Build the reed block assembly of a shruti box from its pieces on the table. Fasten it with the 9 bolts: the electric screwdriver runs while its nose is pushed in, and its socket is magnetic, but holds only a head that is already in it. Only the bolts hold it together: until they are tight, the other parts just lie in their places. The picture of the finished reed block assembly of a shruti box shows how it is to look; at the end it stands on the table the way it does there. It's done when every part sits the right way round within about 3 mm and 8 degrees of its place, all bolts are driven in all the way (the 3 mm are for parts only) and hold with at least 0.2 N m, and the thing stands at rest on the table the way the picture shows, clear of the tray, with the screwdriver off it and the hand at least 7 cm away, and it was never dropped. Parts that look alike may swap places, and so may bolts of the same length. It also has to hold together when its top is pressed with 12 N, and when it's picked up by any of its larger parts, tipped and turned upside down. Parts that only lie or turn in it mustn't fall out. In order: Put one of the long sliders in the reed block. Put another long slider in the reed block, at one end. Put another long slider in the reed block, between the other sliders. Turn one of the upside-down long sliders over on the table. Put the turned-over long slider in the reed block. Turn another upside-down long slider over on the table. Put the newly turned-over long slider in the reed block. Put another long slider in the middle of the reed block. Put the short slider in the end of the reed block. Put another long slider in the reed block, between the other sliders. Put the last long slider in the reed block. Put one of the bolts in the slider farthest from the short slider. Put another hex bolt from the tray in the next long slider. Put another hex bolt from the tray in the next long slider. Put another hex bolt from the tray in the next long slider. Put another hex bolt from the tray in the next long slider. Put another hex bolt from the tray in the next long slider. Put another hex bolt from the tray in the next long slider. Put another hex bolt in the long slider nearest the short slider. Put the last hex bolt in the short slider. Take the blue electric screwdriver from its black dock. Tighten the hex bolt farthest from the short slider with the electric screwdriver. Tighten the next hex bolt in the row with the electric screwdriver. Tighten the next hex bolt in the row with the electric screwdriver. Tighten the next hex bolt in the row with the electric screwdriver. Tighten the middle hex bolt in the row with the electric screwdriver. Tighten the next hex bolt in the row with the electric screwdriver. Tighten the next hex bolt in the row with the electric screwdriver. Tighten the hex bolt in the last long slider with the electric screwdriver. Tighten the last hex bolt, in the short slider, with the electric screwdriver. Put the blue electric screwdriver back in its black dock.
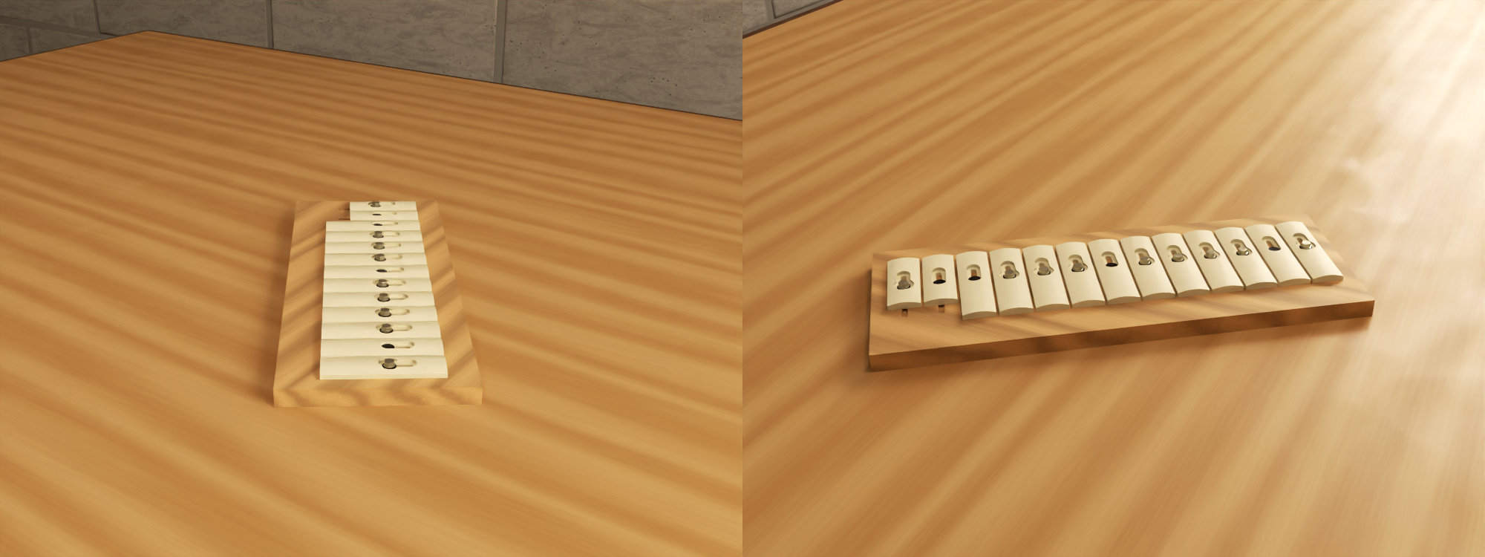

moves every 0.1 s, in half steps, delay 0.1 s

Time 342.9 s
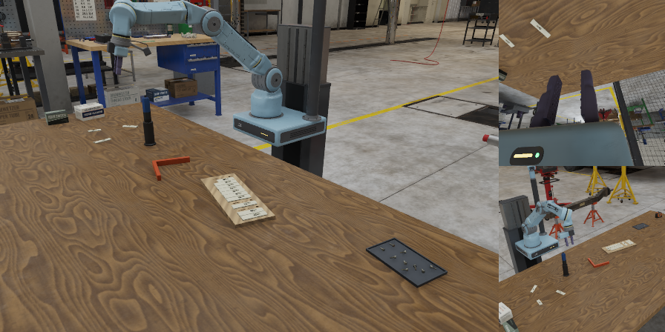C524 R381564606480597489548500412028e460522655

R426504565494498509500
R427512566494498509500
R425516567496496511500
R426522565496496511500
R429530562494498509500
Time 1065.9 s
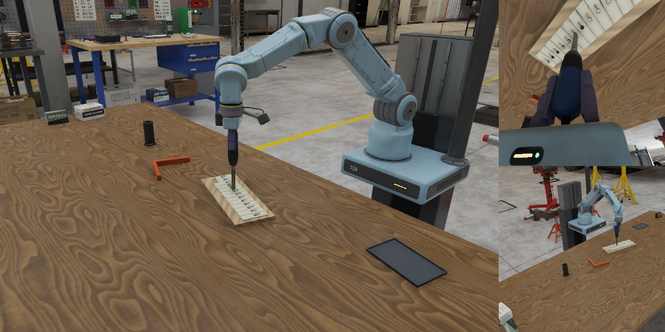C524 R490599510500600500491500400028e561520539

R501500502
hold
hold
hold
hold
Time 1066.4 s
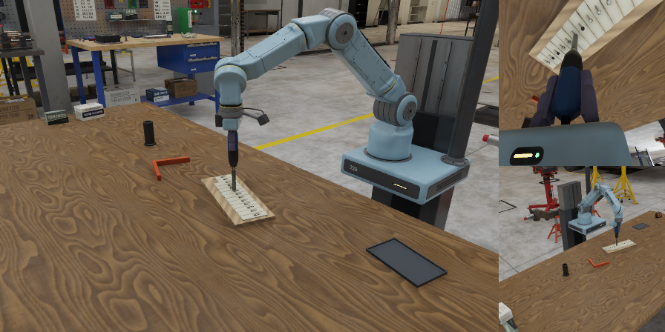C524 R490599510501600500491500400028e560520539

hold
hold
hold
hold
hold
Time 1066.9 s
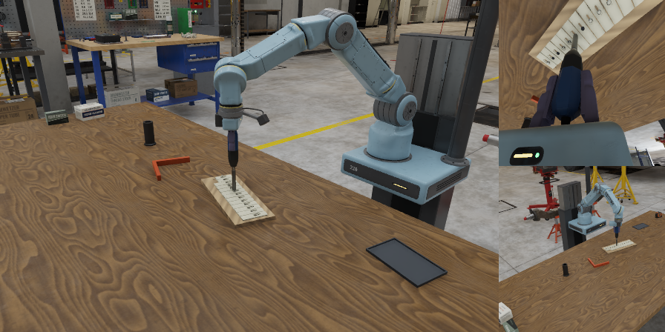C524 R490599510501600500491500400028e560520539

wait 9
R500500500
R500502500
R500504500
R500508500
R500510500
hold
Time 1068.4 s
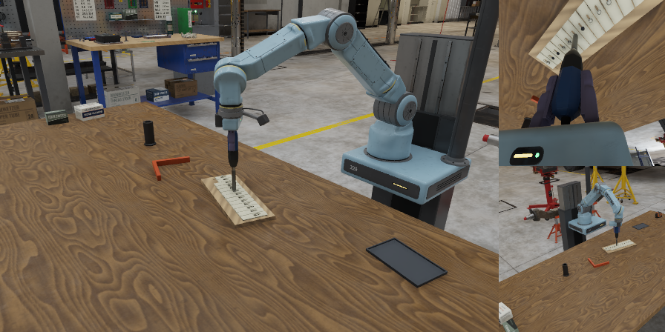C524 R490599510501600500491500400028e560520539

R500508500
R500510500
hold
hold
hold
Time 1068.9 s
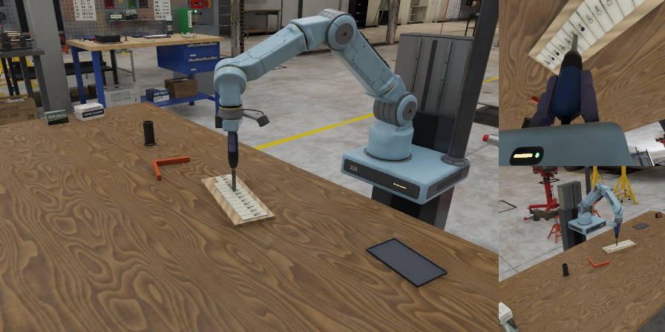C524 R490600510501600500491500400028e560520539

R500508500
hold
hold
R500510500
hold
